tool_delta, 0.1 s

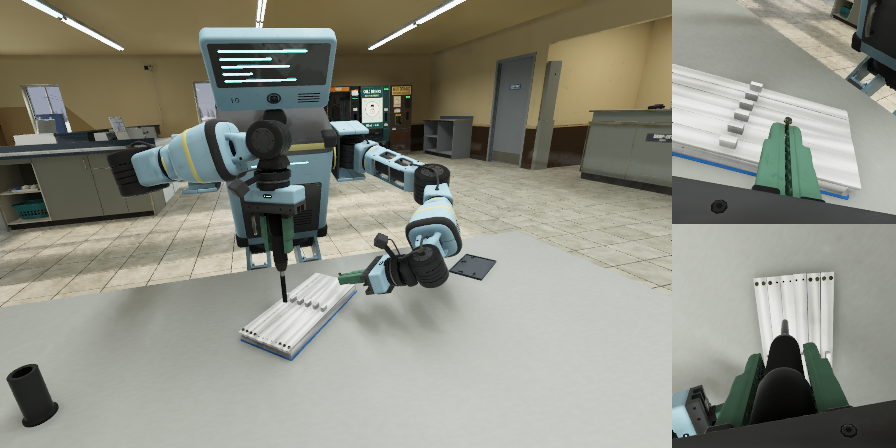R -127 251 615, -1 100 -3, -93 0 36, 34. L 4 385 711, -85 33 40, 43 0 90, 2. Base. Camera 474, -1 32 95, 100 4 0

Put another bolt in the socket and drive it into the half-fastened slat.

R456501478500501500466 L513472523501517500498
